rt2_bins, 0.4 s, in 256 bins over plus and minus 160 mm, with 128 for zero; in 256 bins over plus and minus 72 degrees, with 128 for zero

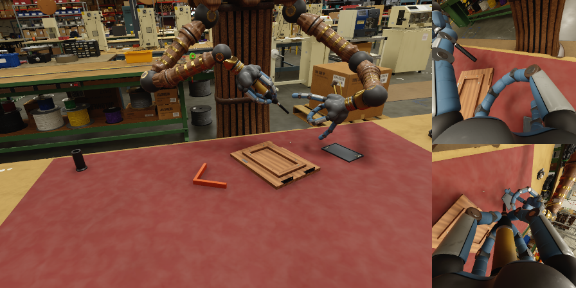R 505 -37 241, 19 71 -68, 80 28 53, 25, tips 0 -21 178, 23 1 178, 0 23 178, -22 2 179. L 545 133 138, -66 -57 -48, -74 62 28, 0, tips 0 7 162, 124 0 173, 0 -7 162, -123 0 173. Base. Camera 1594 -454 589, -89 13 -44, 17 98 -5

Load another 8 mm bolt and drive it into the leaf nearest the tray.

0 163 105 127 103 131 134 242 128 128 128 128 128 128 128 128 128 128 128 128 131 138 130 128 128 128 255 128 128 128 128 128 128 128 128 128 128 128 128 128 128 128
